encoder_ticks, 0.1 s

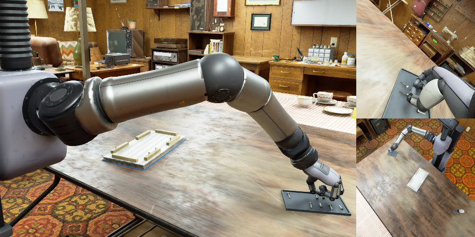R joints 126 55 12 76 77 42 -66, 534 -521 15, 23 4 -97, 17 -99 0, 0, tips 15 30 91, 15 49 91, 5 37 62, -8 34 56. Torso joints 654. Base. Camera -301 -706 438, 76 59 -27, 62 -79 1
3483,2671,2181,2909,2925,2530,1297,0,15,30,91,15,49,91,5,37,62,-8,34,56,654,0,0,2048

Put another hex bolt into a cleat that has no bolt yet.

3458,2657,2195,2887,2943,2532,1297,0,15,31,90,15,49,91,5,37,62,-8,34,56,654,0,0,2048
